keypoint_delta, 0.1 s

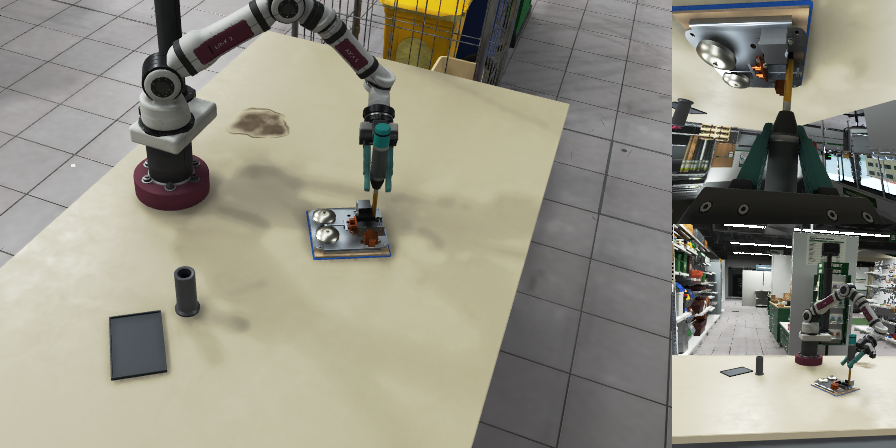R 153 931 1247, 1 57 -82, 100 -2 0, 33. Camera 1820, 4 64 77, 100 -7 0

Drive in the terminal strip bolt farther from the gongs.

R500500500532500500466501500
